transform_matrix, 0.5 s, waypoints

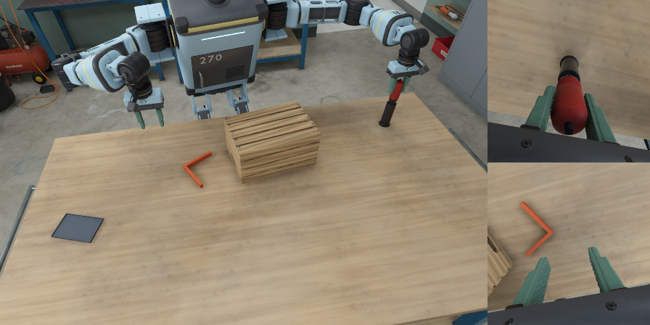R 429 -329 266, -1 0 -100, -15 -99 0, 52. L 444 631 178, 0 0 -100, -16 -99 0, 37. Base. Camera 1310 -250 931, -66 17 -73, 30 95 -4
right matrix: 0.989 -0.150 -0.006 0.429 -0.150 -0.989 -0.004 -0.329 -0.006 0.004 -1.000 0.266; gripper: 0.052
left matrix: 0.988 -0.157 -0.001 0.444 -0.157 -0.988 0.003 0.631 -0.001 -0.002 -1.000 0.178; gripper: 0.037
base: 0.000 0.000 0.000

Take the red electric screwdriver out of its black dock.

right matrix: 0.989 -0.151 -0.004 0.428 -0.151 -0.989 -0.003 -0.330 -0.004 0.004 -1.000 0.266
left matrix: 0.988 -0.156 0.002 0.444 -0.156 -0.988 0.003 0.628 0.001 -0.003 -1.000 0.284; gripper: 0.027
